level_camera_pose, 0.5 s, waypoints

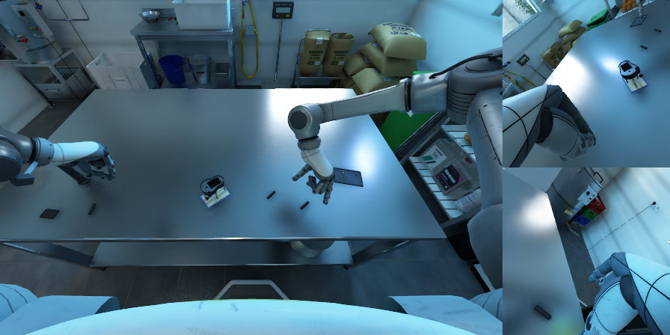R 197 529 323, -17 97 -17, 64 -3 -77, 73, tips 9 -9 133, 16 112 134, 6 47 80, -11 44 71. L -423 456 322, 0 100 0, -64 0 -77, 0, tips 18 -47 132, 18 -54 135, 7 -49 67, -11 -47 60. Base. Head 0 52. Camera 659, 0 79 61, 100 0 0
R549632331483597483564497423073t500500500i500500500m500500500r500500500 L394614330500600500436500423000t500500500i500500500m500500500r500500500 B500500500 E500500

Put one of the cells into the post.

R549637331483597483564497423058t501510501i500487501r500500501 L394614331t505466480i508535477
